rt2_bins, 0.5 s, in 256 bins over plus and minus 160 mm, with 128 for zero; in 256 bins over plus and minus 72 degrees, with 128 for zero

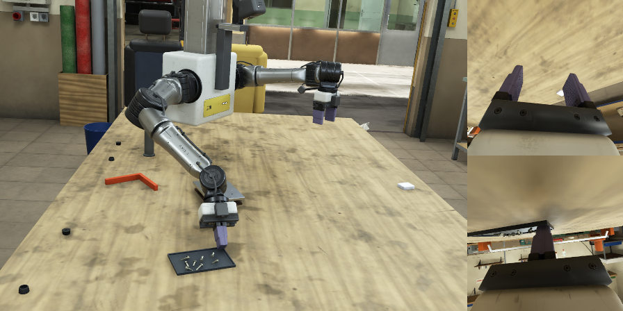R 558 -737 26, 50 -51 -70, 70 71 -2, 0. L 555 -22 223, 0 -1 -100, 21 98 -1, 72. Base. Camera 1115 -1735 633, -45 84 -31, 87 49 6

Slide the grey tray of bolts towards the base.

0 140 179 128 134 135 136 255 128 128 128 128 128 128 60 128 128 128
